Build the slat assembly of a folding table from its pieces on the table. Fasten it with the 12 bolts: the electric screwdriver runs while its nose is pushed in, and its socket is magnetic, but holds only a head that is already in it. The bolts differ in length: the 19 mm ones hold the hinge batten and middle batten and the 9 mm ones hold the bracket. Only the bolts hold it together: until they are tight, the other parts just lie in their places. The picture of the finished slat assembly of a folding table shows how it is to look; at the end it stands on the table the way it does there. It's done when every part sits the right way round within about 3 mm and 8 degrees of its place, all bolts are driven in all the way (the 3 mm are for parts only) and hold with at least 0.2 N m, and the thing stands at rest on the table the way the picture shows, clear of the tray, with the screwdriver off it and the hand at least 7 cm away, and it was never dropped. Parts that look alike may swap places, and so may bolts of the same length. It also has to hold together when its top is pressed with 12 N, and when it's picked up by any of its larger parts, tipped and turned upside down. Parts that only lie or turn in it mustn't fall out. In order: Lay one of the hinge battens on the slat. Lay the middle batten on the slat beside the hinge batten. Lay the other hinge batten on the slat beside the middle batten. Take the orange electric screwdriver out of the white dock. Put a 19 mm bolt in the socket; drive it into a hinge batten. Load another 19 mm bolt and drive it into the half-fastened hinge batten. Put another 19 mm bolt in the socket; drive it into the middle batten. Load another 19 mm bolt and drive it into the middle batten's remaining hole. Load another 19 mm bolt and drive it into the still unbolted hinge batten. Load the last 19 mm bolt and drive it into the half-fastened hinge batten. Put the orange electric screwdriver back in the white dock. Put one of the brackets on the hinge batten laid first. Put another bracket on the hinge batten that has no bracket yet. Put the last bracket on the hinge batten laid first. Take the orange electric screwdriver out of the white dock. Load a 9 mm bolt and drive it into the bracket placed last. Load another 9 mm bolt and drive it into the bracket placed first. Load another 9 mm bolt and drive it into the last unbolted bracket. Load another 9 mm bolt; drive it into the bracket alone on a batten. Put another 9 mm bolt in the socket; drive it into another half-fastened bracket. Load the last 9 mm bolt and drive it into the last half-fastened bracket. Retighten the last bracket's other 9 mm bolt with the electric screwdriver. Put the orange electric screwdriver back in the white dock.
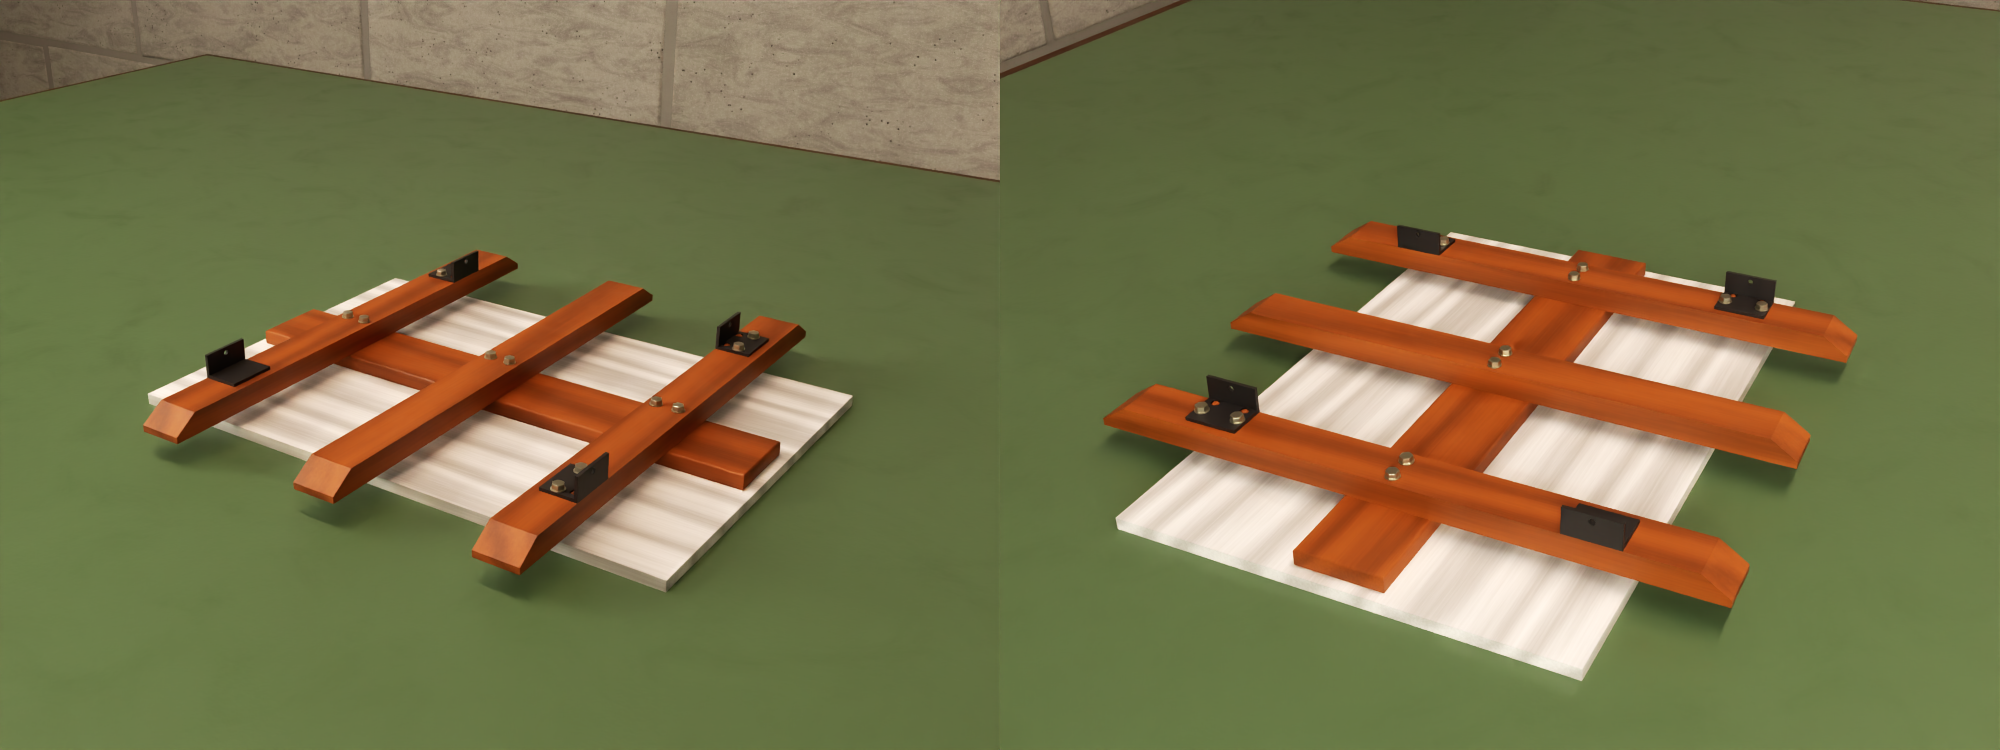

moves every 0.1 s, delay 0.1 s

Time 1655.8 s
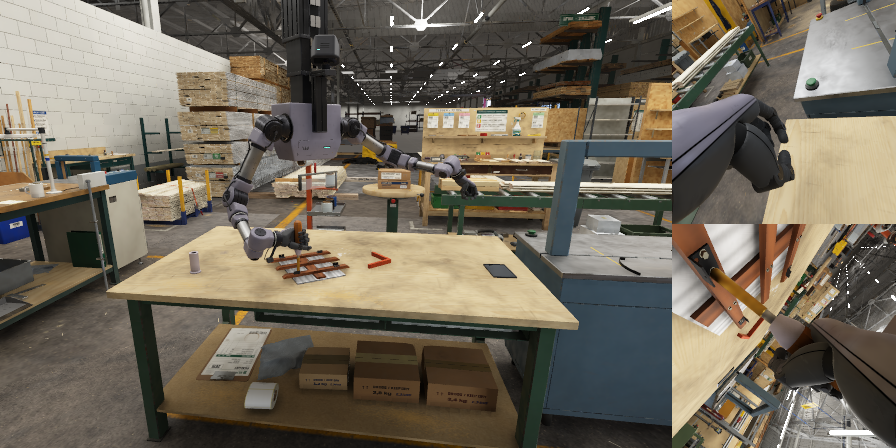C515 R475612610598509484515512598000t535563603i521537568m505536568r489532564l475529562e387575656 L678594737503598481408496460002t515466609i522441610m505457574r489460566l473463560e579541774

R500505500i498510489m503510490r502512488l501511484
Ri498509489m503510489r502512488l501511484
Ri498509489m503510489r502512488l501511485
R499502500i498509488m503510489r502512488l501511485
R499503500i498509488m503510489r502512488l501511484
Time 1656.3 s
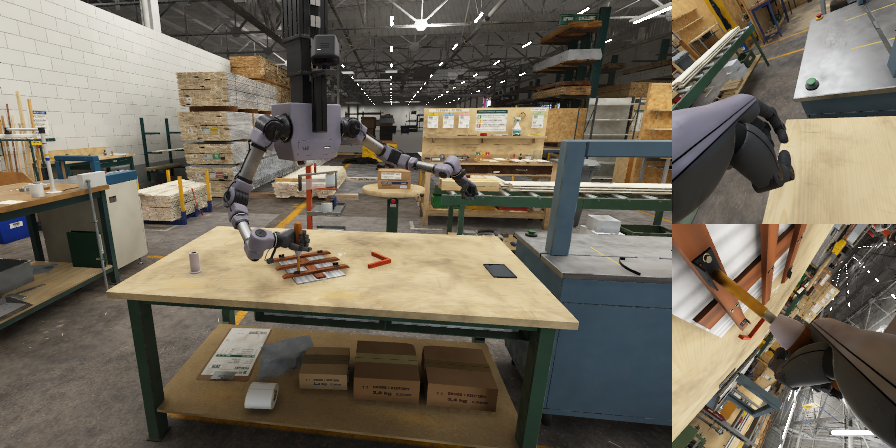C515 R475614610598510484515512598000t535563603i521537568m505536568r489532564l475529562e388575656 L678594737503598481408496460002t515466609i522441610m505457574r489460566l473463560e579541774

Ri498509488m503510489r502511488l501511484
R499503500i498509488m503510489r502511488l501511484
R499503500i498509488m503510489r502511488l501511484
Ri498510489m503510490r502512488l501511485
R499503500i498510489m503510490r502512488l501511485
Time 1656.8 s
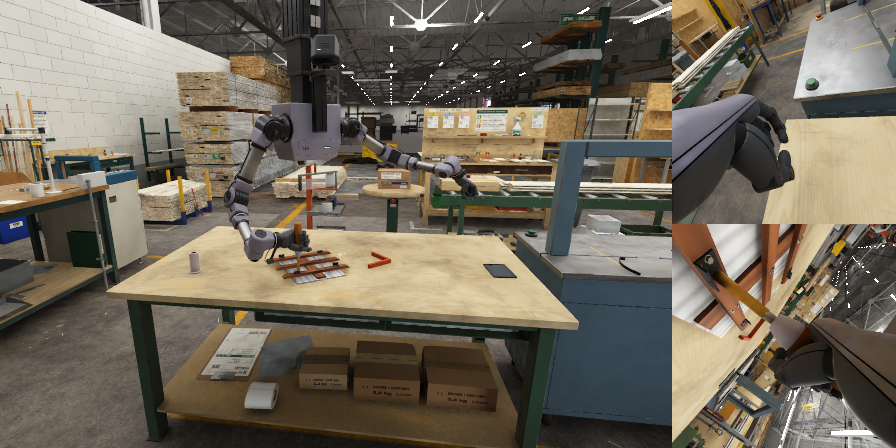C515 R475614610598510484515511598000t535563603i521537568m505536568r489532564l475529562e388575656 L678594737503598481408496460002t515466609i522441610m505457574r489460566l473463560e579541774

Ri498510489m503510490r502512488l501511485
R499504500i498509488m503510489r502511488l501511484
Ri498509488m503510489r502511488l501511484
Ri498509488m503510489r502511488l501511484
Ri498509489m503510489r502512488l501511485
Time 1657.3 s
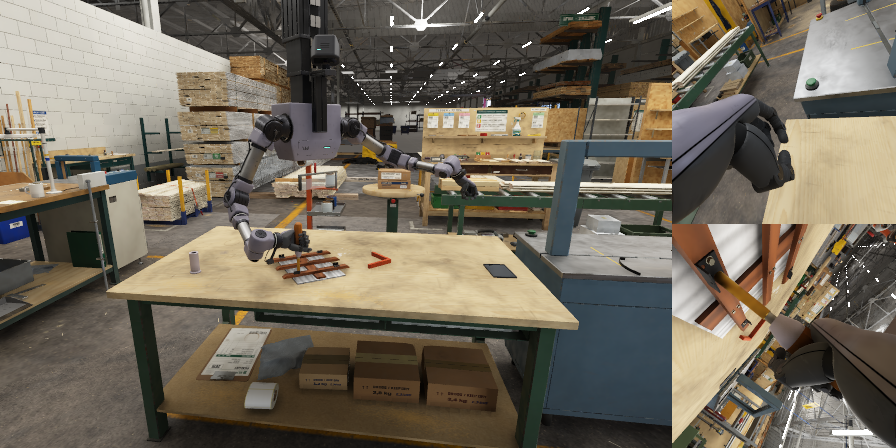C515 R475614610598510484515511598000t535563603i521537568m505536568r489532564l475529562e388575656 L678594737503598481408496460002t515466609i522441610m505457574r489460566l473463560e579541774

Ri498510489m503510489r502512488l501511485
Ri498510489m503510489r502512488l501511485
Ri498509488m503510490r502512488l501511484
Ri498509488m503510490r502511488l501511484
Ri498509488m503510489r502511488l501511484
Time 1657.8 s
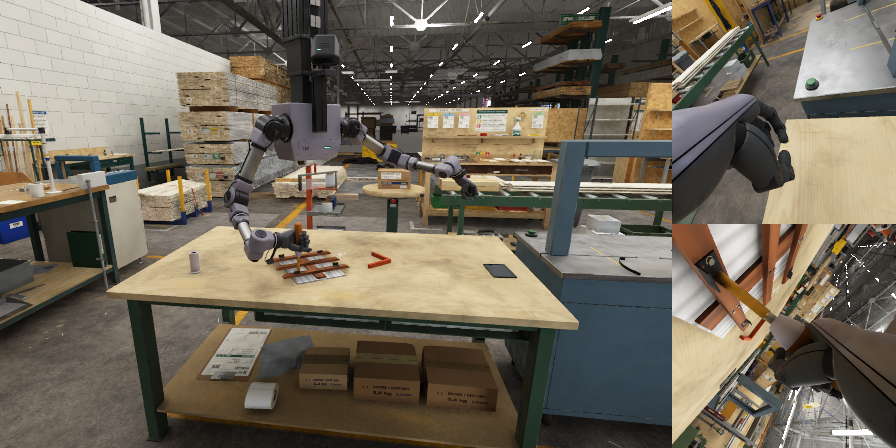C515 R475614610598510483515511598000t535563603i521537568m505536568r489532564l475529562e388575656 L678594737503598481408496460002t515466609i522441610m505457574r489460566l473463560e579541774

Ri498509489m503510489r502512488l501511485
Ri498510489m503510489r502512488l501511485
R499501502497500499500i498510489m503510489r502512488l501511485
R498498505495500499500i498509488m503510489r502512488l501511484
R498497510490500499500i498509488m503510489r502511488l501511484
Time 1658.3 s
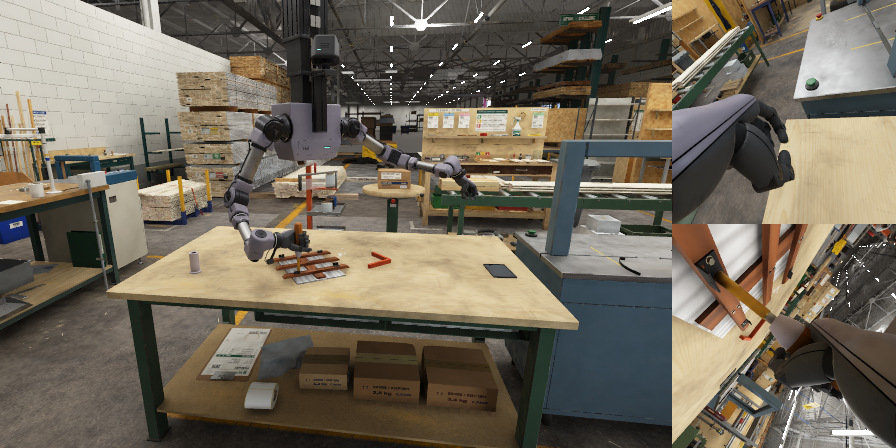C515 R475614610598510483515512598000t535563603i521537568m505536568r489532564l475529562e388575656 L678594737503598481408496460002t515466609i522441610m505457574r489460566l473463560e579541774

R497498516485500499500i498509488m503510489r502511488l501511484
R497500520481500499500i498509489m503510490r502512488l501511485
R498501522479500499500i498510489m503510490r502512488l501511485
R499503522480500499500i498510489m503510490r502512488l501511485
R499504521480499499500i498509488m503510489r502512488l501511484
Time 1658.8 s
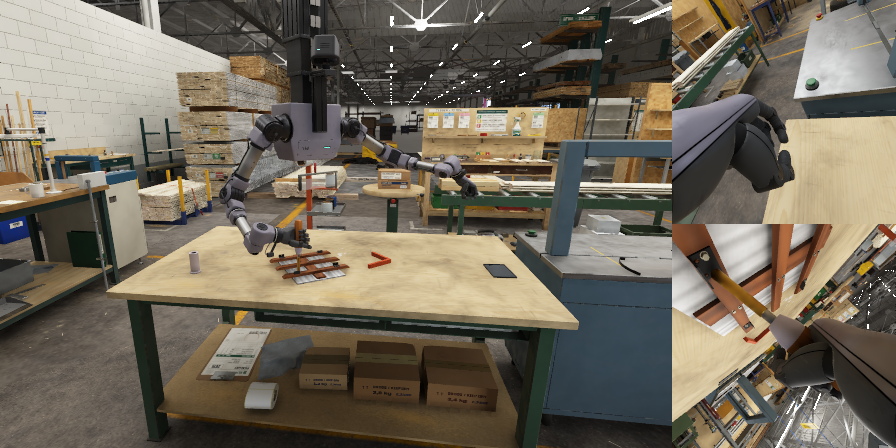C515 R474613619598503481516539591000t535563603i521537568m505536568r489532564l475529562e380572666 L678594737503598481408496460002t515466609i522441610m505457574r489460566l473463560e579541774

R499504518483499500500i498509488m503510489r502512488l501511484
R499504512487500500500i498509489m503510489r502512488l501511484
R500502507492500500500i498510489m503510490r502512488l501511485
R500499503i498510489m503510490r502512488l501511485
R500495502i498510489m503510490r502512488l501511484
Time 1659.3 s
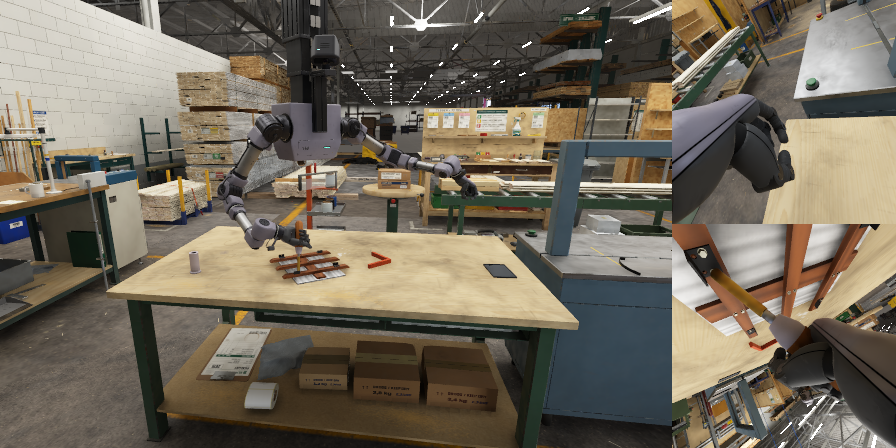C515 R474615626598497481517558579000t535563603i521537568m505536568r489532564l475529562e377570673 L678594737503598482408496460002t515466609i522441610m505457574r489460566l473463560e579541774

R499492503i498509489m503510489r502511488l501511484
R499492504i498509489m503510489r502512488l501511484
Ri498509488m503510489r502512488l501511484
R500498501i498509488m503510490r502512488l501511484
Ri498510489m503510490r502512488l501511484
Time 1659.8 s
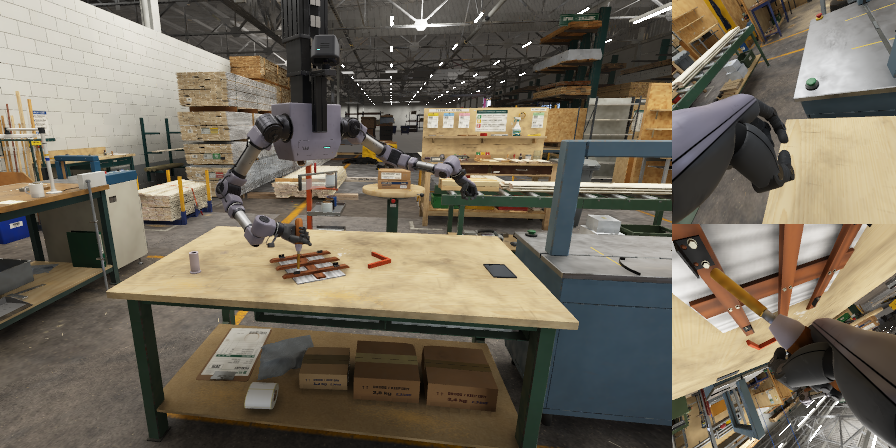C515 R474612628598497482517559579000t535563603i521537568m505536568r489532564l475529562e375568673 L678594737503598482408496460002t515466609i522441610m505457574r489460566l473463560e579541774

Ri498510489m503510490r502512488l501511485
Ri498510489m503510489r502512488l501511485
Ri498509489m503510489r502512488l501511484
Ri498509489m503510489r502512488l501511484
Ri498510489m503510490r502512488l501511484
Ri498510489m503510490r502512488l501511484
Ri498510489m503510490r502512488l501511484
Ri498509489m503510489r502512488l501511484
Ri498509489m503510489r502512488l501511484
Ri498509488m503510489r502512488l501511484
Ri498509488m503510490r502512488l501511484
Ri498510489m503510490r502512488l501511484
Ri498510489m503510490r502512488l501511484
Ri498510489m503510490r502512488l501511484
Ri498509489m503510489r502512488l501511484
Ri498509489m503510489r502512488l501511484
Ri498510489m503510489r502512488l501511484
Ri498510489m503510490r502512488l501511484
Ri498510489m503510490r502512488l501511485
Ri498509489m503510490r502512488l501511485
Ri498509489m503510489r502512488l501511484
Ri498509488m503510489r502512488l501511484
Ri498509488m503510489r502512488l501511484
Ri498510489m503510490r502512488l501511484
Ri498510489m503510490r502512488l501511484
Ri498510489m503510490r502512488l501511484
Ri498510489m503510489r502512488l501511484
Ri498509489m503510489r502512488l501511484
Ri498509489m503510489r502512488l501511484
Ri498510489m503510490r502512488l501511484
Ri498510489m503510490r502512488l501511484
Ri498510489m503510490r502512488l501511484
Ri498509489m503510489r502512488l501511484
Ri498509489m503510489r502512488l501511484
Ri498509488m503510489r502512488l501511484
Ri498510488m503510490r502512488l501511485
Ri498510489m503510490r502512488l501511485
Ri498510489m503510490r502512488l501511484
Ri498510489m503510490r502512488l501511484
Ri498509489m503510489r502512488l501511484
Ri498509489m503510489r502512488l501511484
Ri498509489m503510489r502512488l501511484
Ri498510489m503510490r502512488l501511484
Ri498510489m503510490r502512488l501511484
Ri498509489m503510490r502512488l501511484
Ri498509489m503510489r502512488l501511484
Ri498509488m503510489r502512488l501511484
Ri498510488m503510489r502512488l501511484
Ri498510489m503510490r502512488l501511484
Ri498510489m503510490r502512488l501511485
Ri498510489m503510490r502512488l501511485
Ri498509489m503510490r502512488l501511484
Ri498509489m503510489r502512488l501511484
Ri498509489m503510489r502512488l501511484
Ri498510489m503510489r502512488l501511484
Ri498510489m503510490r502512488l501511484
Ri498509489m503510490r502512488l501511484
Ri498509489m503510490r502512488l501511484
Ri498509489m503510489r502512488l501511484
Ri498510488m503510489r502512488l501511484
Ri498510488m503510489r502512488l501511484
Ri498510489m503510490r502512488l501511484
Ri498510489m503510490r502512488l501511484
Ri498510489m503510490r502512488l501511484
Ri498509489m503510490r502512488l501511484
Ri498509489m503510489r502512488l501511484
Ri498509489m503510489r502512488l501511484
Ri498510489m503510489r502512488l501511484
Ri498510489m503510490r502512488l501511485
Ri498509489m503510490r502512488l501511485
Ri498509488m503510490r502512488l501511484
Ri498509488m503510489r502512488l501511484
Ri498510489m503510489r502512488l501511484
R501491499i498510489m503510490r502512488l501511484
R502478498500499500500i498510489m503510490r502512488l501511484
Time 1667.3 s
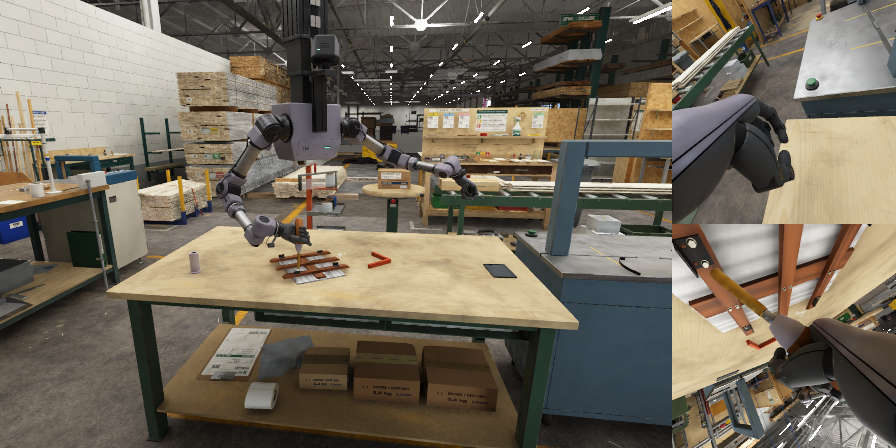C515 R474612628598497482517559579000t535563603i521537568m505536568r489532564l475529562e375568673 L678594737503598481408496460002t515466609i522441610m505457574r489460566l473463560e579541774

R511466495499498498500i498509489m503510490r502512488l501511484
R523461492497496495500i498509489m503510489r502512488l501511484
R533461491497494493500i498510489m503510489r502512488l501511484
R536463491497493491500i498510489m503510490r502512488l501511484
R537465491496492491500i498510489m503510490r502512488l501511484
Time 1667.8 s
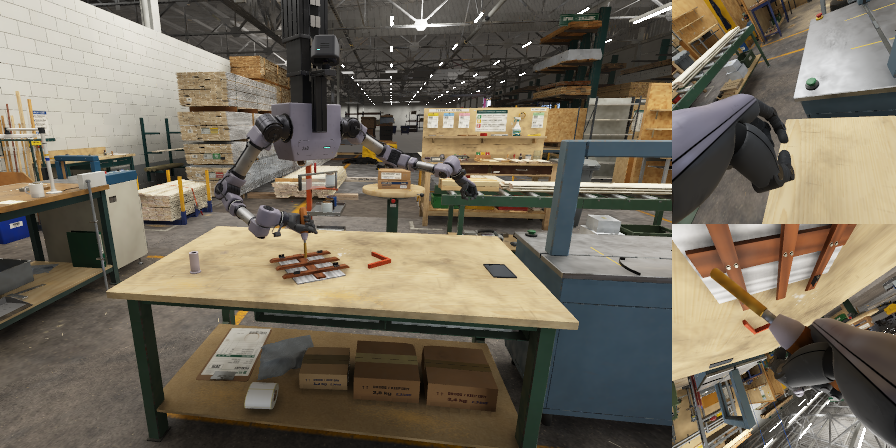C515 R482596625599490487516560578000t535563603i521537568m505536568r489532564l475529562e376570668 L678594737503598482408496460002t515466609i522441610m505457574r489460566l473463560e579541774

R538467491496492491500i498509489m503510490r502512488l501511484
R537469490496492492500i498509489m503510489r502512488l501511484
R536467490497493491500i498509489m503510489r502512488l501511485
R537466489496493491500i498510489m503510489r502512488l501511485
R539466489496492491500i498510489m503510490r502512488l501511484
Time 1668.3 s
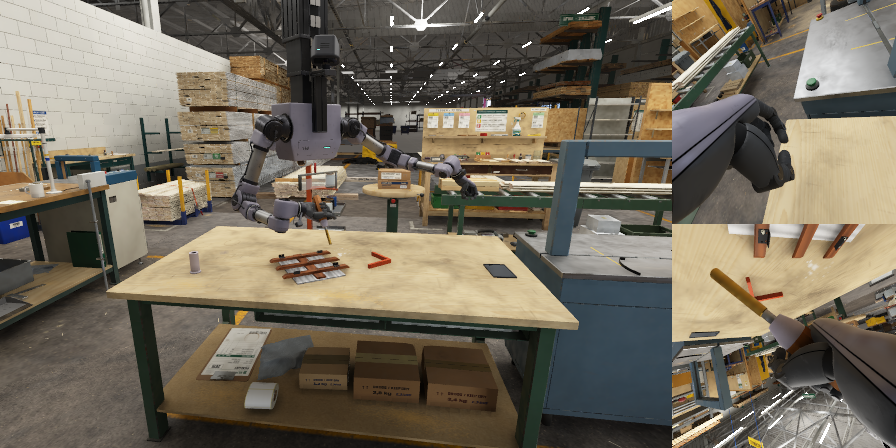C515 R501579621596473501517562577000t535563603i521537568m505536568r489532564l475529562e397580661 L678594737503598482408496460002t515466609i522441610m505457574r489460566l473463560e579541774

R539466490496492492500i498509489m503510490r502512488l501511484
R537465491496493492500i498509488m503510490r502512488l501511484
R537465491496493492500i498509488m503510490r502512488l501511484
R537466491496493492500i498510489m503510490r502512488l501511484
R539465491496493491500i498510489m503510490r502512488l501511484
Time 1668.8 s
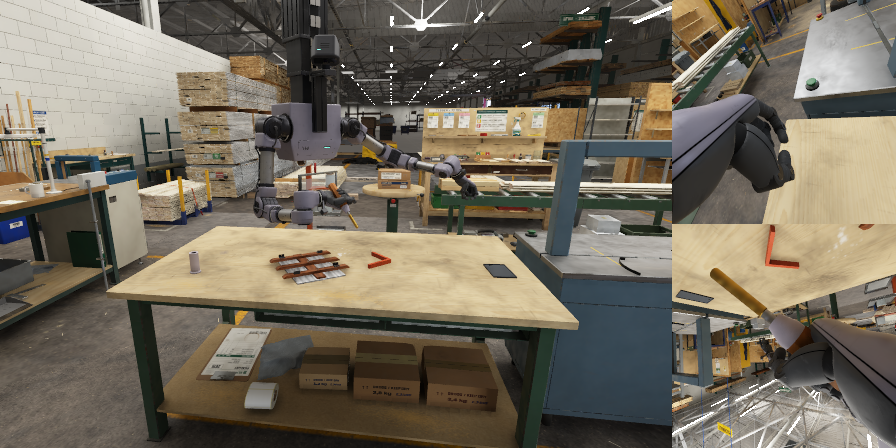C515 R519561617590458516517565574000t535563603i521537568m505536568r489532564l475529562e424584651 L678594737503598482408496460002t515466609i522441610m505457574r489460566l473463560e579541774

R539465492496493491500i498510489m503510489r502512488l501511484
R539466491496492492500i498510489m503510489r502512488l501511484
R538466489497493492500i498510489m503510489r502512488l501511485
R534468488497494492500i498510489m503510490r502512488l501511485
R527474491497495494500i498509489m503510490r502512488l501511484
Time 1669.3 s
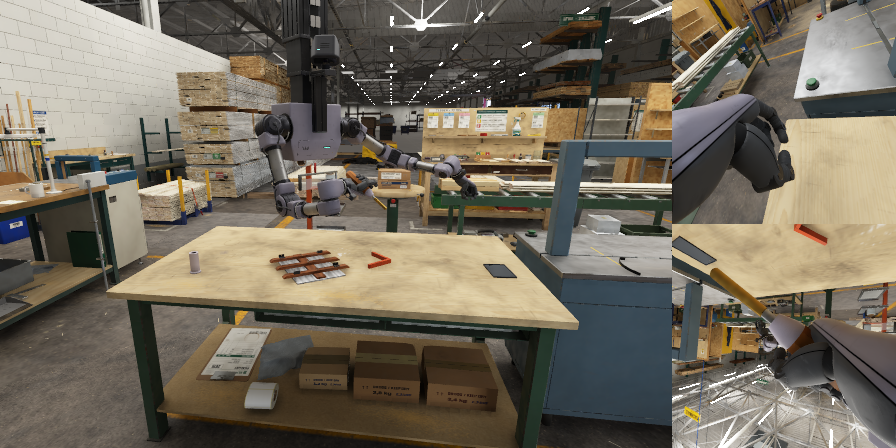C515 R539543613578446530518566573000t535563603i521537568m505536568r489532564l475529562e450577640 L678594737503598482408496460002t515466609i522441610m505457574r489460566l473463560e579541774

R516485495498497497500i498509489m503510490r502512488l501511484
Ri498509489m503510490r502512488l501511484
R501499500i498510489m503510489r502512488l501511484
Ri498510489m503510489r502512488l501511484
Ri498510489m503510489r502512488l501511484
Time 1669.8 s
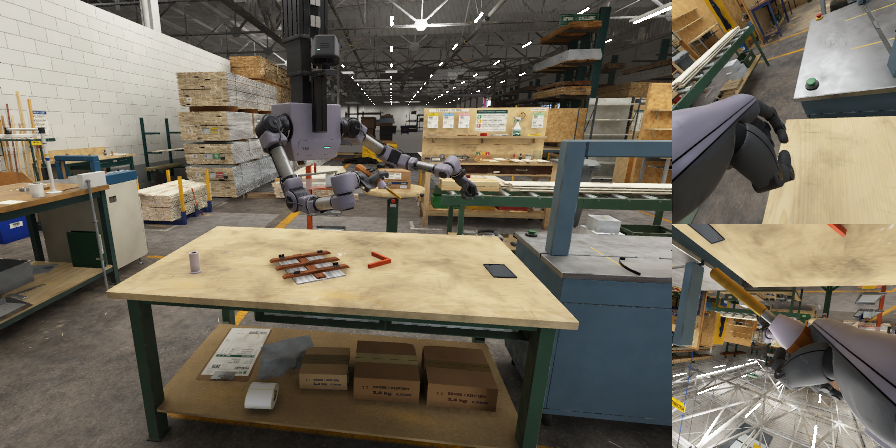C515 R546536611573441535519567572000t535563603i521537568m505536568r489532564l475529562e459572635 L678594737503598482408496460002t515466609i522441610m505457574r489460566l473463560e579541774

Ri498509489m503510490r502512488l501511484
Ri498509489m503510490r502512488l501511485 B506496495
Ri498509489m503510490r502512488l501511485 B516487486
R500498497499500500500i498510489m503510490r502512488l501511484 B529477475
Ri498510489m503510489r502512488l501511484 B539468465
